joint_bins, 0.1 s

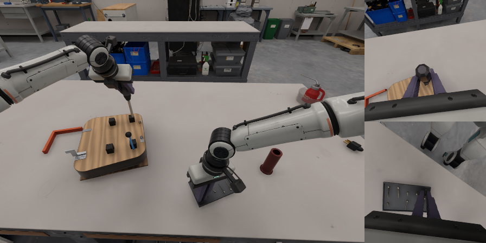R joints 96 19 -125 99 97 -50 -129, 405 -54 20, -5 13 -99, -39 91 14, 9. L joints 87 33 -82 66 64 -64 37, 739 251 231, 61 0 -79, 0 -100 0, 31. Torso joints 354. Base. Camera 153 3 572, 76 2 -65, 3 -100 0

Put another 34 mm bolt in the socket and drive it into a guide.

128 128 128 128 128 128 128 19 128 128 128 128 128 128 128 42 128 128 128 128
